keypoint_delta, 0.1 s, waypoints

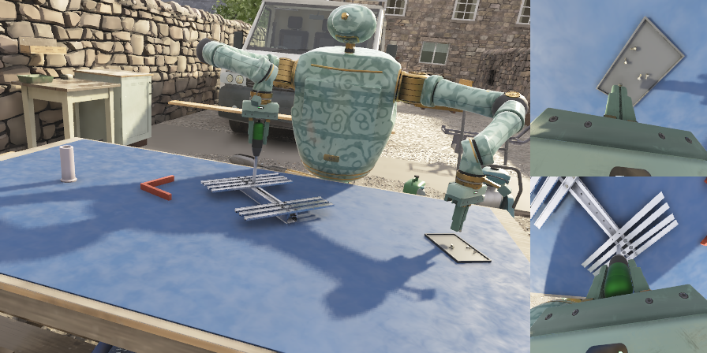R 0 277 1222, 0 100 -1, -100 0 -6, 34. L 559 409 965, -1 100 0, -84 -1 -54, 2. Base. Camera 457, 3 31 95, 100 -9 0

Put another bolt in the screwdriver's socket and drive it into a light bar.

R500504499490500500510500502 L461475515481498513477501501 B500500500
